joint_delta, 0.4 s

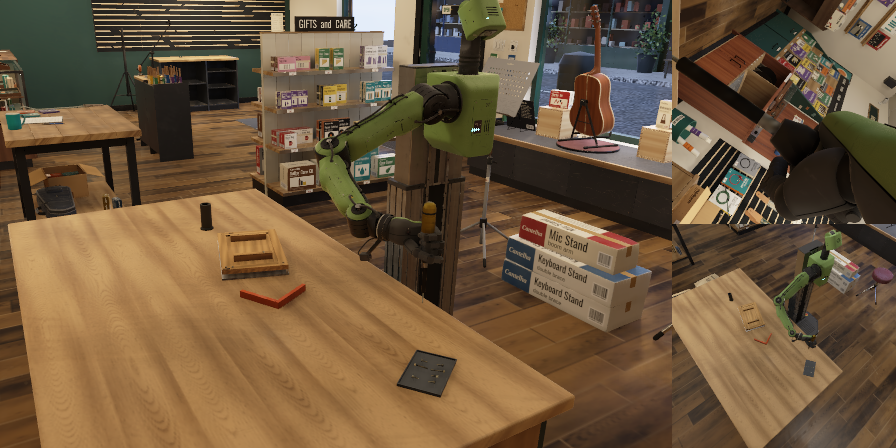R joints -15 69 81 38 -25, 536 -487 249, 98 -18 -4, 17 98 -3, 0, tips 35 64 102, 20 38 67, 5 37 67, -10 34 61. Torso joints 713. Base. Camera 1447 -1278 750, -81 47 -34, 50 87 1

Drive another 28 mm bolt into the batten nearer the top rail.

R500500500500500500t500501499i502509490m500508493r500507493 B409500500
